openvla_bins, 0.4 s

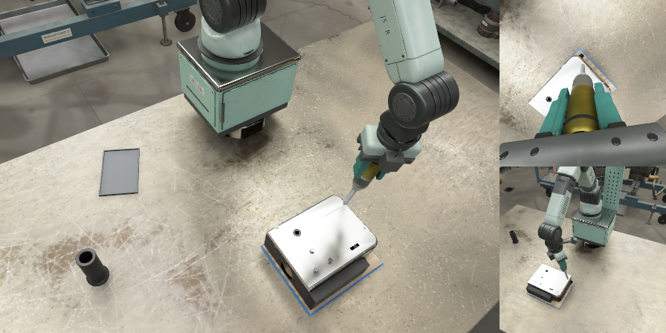R 239 8 749, -8 48 87, 100 6 5, 34. Camera 829, 8 -60 -80

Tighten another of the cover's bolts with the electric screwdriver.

128 121 131 117 127 128 63
